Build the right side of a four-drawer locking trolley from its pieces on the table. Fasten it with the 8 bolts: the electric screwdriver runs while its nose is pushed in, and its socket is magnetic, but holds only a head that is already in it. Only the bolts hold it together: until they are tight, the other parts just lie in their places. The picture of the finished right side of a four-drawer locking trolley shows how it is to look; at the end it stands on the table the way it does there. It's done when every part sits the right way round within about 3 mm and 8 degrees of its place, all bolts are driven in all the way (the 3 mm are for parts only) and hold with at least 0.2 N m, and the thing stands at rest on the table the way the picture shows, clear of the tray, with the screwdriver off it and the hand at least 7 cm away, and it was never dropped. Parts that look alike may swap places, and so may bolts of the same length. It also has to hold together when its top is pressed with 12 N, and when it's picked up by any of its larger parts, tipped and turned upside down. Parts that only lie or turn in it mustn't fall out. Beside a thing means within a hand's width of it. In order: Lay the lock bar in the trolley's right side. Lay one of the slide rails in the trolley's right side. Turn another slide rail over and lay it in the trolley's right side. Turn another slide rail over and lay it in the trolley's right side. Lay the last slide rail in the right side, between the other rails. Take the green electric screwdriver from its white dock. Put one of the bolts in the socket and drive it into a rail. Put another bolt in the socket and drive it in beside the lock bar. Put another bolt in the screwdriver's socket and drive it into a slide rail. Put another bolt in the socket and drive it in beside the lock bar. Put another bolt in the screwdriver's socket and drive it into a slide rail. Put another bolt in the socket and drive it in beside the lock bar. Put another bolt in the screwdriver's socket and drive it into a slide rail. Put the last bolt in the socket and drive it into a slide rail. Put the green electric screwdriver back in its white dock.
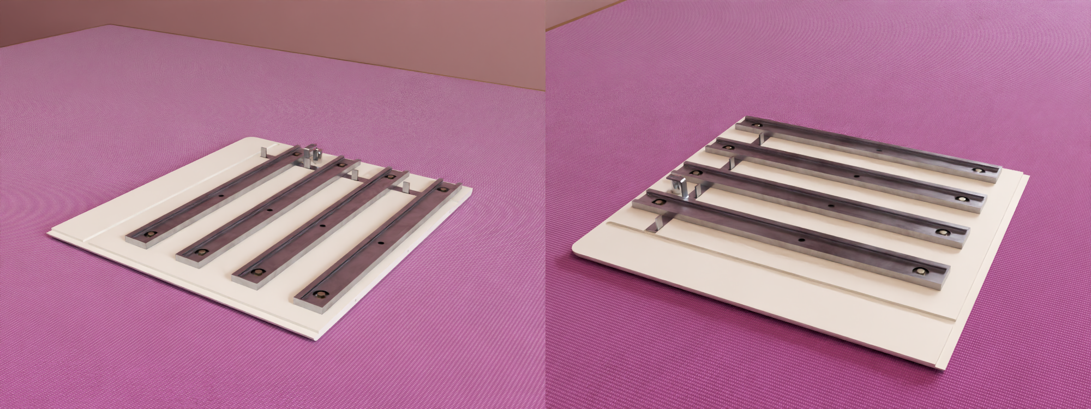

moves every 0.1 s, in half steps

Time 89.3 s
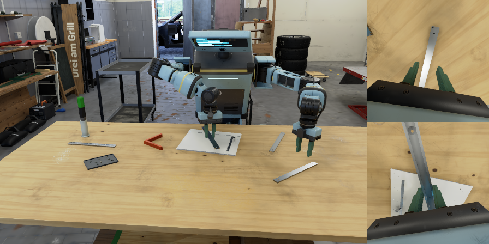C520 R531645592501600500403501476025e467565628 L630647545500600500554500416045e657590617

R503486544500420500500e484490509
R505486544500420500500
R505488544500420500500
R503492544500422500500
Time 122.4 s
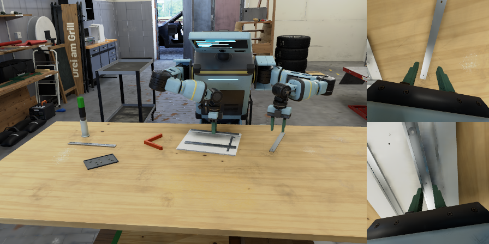C520 R540659637500600500528500596024e468580625 L621647611500600500587500451045e690595646

R501532498
R499522497
R499516497
R500510500
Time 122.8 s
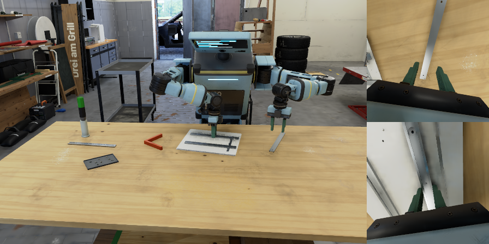C520 R540665637500600500528500596024e468584625 L621647611500600500587500451045e690595646

R500506500
hold
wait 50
R500504500500500500514
hold
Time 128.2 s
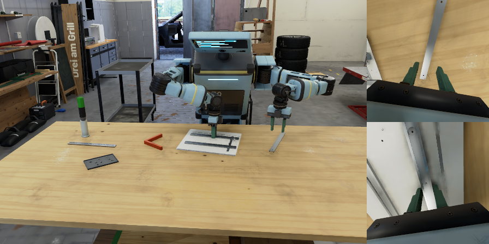C520 R540665637500600499528501596035e468584625 L621647611500600500587500451045e690595646

hold
R501502503
R501500503 L500502500
R499492502 L500512500
